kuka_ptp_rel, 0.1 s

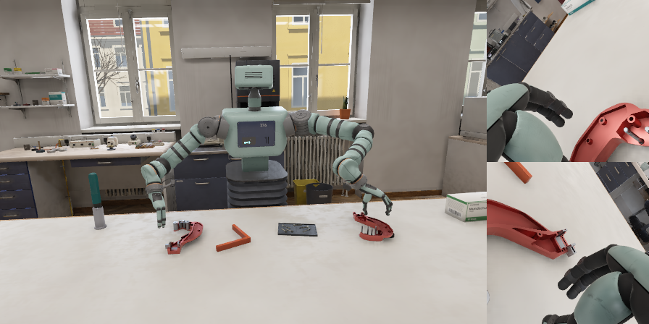R joints 13 52 3 101 78 -78 13, 491 -409 61, 1 -4 -100, 95 31 0, 29, tips 12 19 104, 18 60 105, 3 61 105. L joints 66 66 -73 95 77 -111 154, 546 398 81, 4 11 -99, -38 -92 -12, 61, tips 12 -3 104, 18 -76 106, 3 -76 105. Torso joints 224. Base. Camera 1516 -147 515, -97 5 -22, 6 100 -3

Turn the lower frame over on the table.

R: PTP_REL {A1 -0.02, A2 -0.05, A3 -0.02, A4 -0.06, A5 -0.04, A6 0.05, A7 -0.08}
R: GRIP(29.5)
L: PTP_REL {A1 -0.70, A2 0.53, A3 -1.64, A4 -1.35, A5 -2.98, A6 4.67, A7 -1.95}
L: GRIP(60.9)
